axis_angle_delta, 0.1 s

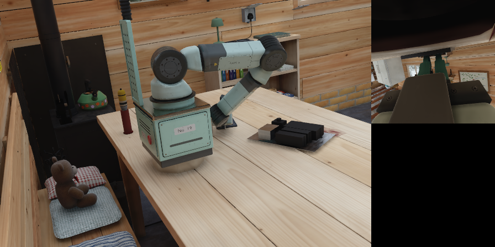R 314 232 23, 47 75 -46, -85 53 0, 12. Camera -417 -1296 622, 32 89 -33, 92 -37 -11

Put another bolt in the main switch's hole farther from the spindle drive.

position: 0.0 0.0 -0.3; rotation: 0.16 0.96 0.22 0.1
